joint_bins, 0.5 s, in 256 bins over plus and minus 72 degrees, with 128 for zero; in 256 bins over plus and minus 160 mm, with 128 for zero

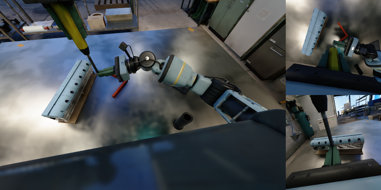R joints 90 19 -65 88 -65 37 -57, 534 120 896, 0 99 -17, 100 0 0, 2. L joints 148 26 -91 82 112 -103 58, 538 132 1060, -1 -1 -100, 0 -100 1, 30. Torso joints 321. Base. Camera 208 -11 1206, 51 -9 -85, -17 -99 0

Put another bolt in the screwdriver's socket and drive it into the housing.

128 128 128 128 128 128 128 0 129 128 129 127 128 127 128 1 128 128 128 128
